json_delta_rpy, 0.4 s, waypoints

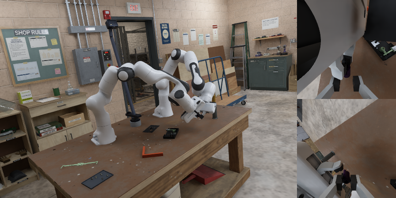R 609 115 141, -1 68 -73, -42 -67 -61, 15. L 605 149 129, 0 -71 -70, -100 0 0, 24. Camera 1510 -1163 643, -73 66 -21, 69 72 -13

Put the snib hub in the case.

{"right": {"position": {"x": -12.2, "y": -28.7, "z": 8.2}, "rotation": {"roll": -4.9, "pitch": -10.5, "yaw": 11.2}, "grip": 0.12}, "left": {"position": {"x": -1.8, "y": 51.1, "z": 49.4}, "rotation": {"roll": 3.7, "pitch": 8.9, "yaw": 10.0}}}
